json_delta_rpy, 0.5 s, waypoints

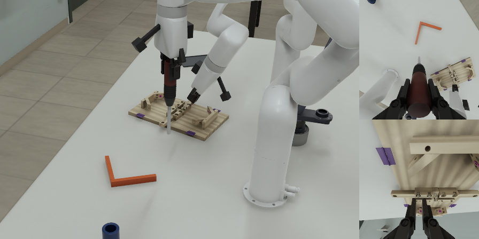R 353 -54 81, 43 -14 -89, 30 95 0, 11. L 355 303 342, 0 0 -100, 69 -72 0, 34. Camera 65 1464 896, 19 -84 -51, -97 -24 4

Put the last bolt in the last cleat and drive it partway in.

{"right": {"position": {"x": -80.0, "y": 64.0, "z": 43.5}, "rotation": {"roll": -1.5, "pitch": -5.5, "yaw": 0.4}}, "left": {"position": {"x": 10.4, "y": -166.0, "z": 11.4}, "rotation": {"roll": -0.1, "pitch": 0.1, "yaw": -0.1}, "grip": 0.00}}
